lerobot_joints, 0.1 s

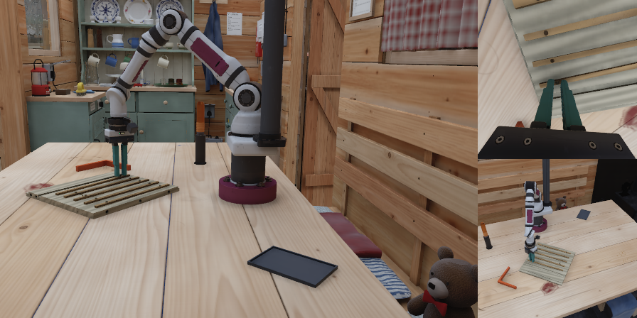R joints 22 43 102 -10 41 26, 385 -155 796, 1 0 -100, 86 51 1, 12. Camera 188 1221 1149, -13 -97 -22, -99 12 2
{"j1.pos": 22.0, "j2.pos": 42.8, "j3.pos": 101.8, "j4.pos": -10.2, "j5.pos": 40.6, "j6.pos": 26.3, "grip.pos": 15}

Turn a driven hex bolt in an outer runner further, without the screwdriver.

{"j1.pos": 21.6, "j2.pos": 42.0, "j3.pos": 101.7, "j4.pos": -10.6, "j5.pos": 41.7, "j6.pos": 26.9, "grip.pos": 18}
